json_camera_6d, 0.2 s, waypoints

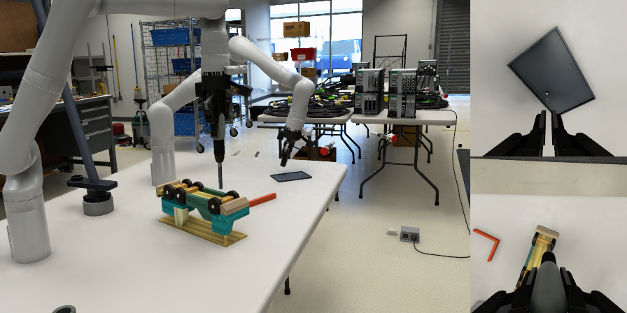R -45 -76 1110, 3 97 24, -37 24 -90, 35. L 206 16 1755, -23 92 31, -30 24 -92, 8. Camera 509, -4 -97 -24
{"right": {"position": [-0.045, -0.076, 1.110], "rotation": [0.927, 0.065, -0.370, -0.374, 0.237, -0.896], "gripper": 0.035}, "left": {"position": [0.206, 0.016, 1.755], "rotation": [0.925, 0.303, -0.227, -0.304, 0.239, -0.922], "gripper": 0.008}}

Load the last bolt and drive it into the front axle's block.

{"right": {"position": [-0.045, -0.077, 1.110], "rotation": [0.927, 0.065, -0.368, -0.373, 0.237, -0.897], "gripper": 0.025}, "left": {"position": [0.206, 0.016, 1.755], "rotation": [0.925, 0.303, -0.227, -0.304, 0.239, -0.922], "gripper": 0.009}}
